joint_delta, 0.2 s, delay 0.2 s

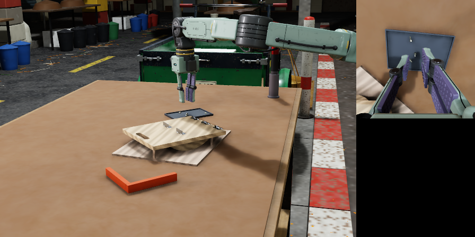R joints -25 100 96 73 78 87 -6, 830 -126 68, 0 1 -100, -67 -75 0, 22. Torso joints 609. Base. Camera 386 1511 483, 27 -92 -28, -96 -27 -2

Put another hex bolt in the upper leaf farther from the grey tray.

R494476517517520469493500 B500500500
